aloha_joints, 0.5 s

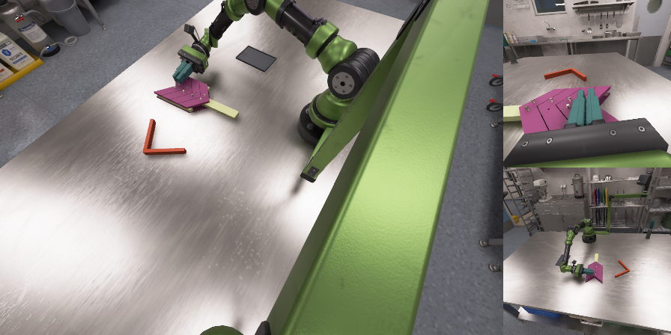R joints 13 73 4 62 37 112 0, 527 112 815, -3 99 -11, 99 4 13, 6. Camera 11 450 1282, 21 -34 -92, -85 -52 0
[0.231, 1.276, 0.066, 1.087, 0.641, 1.961, -0.001, 0.06]

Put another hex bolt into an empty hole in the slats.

[0.231, 1.282, 0.067, 1.083, 0.641, 1.960, -0.004, 0.03]
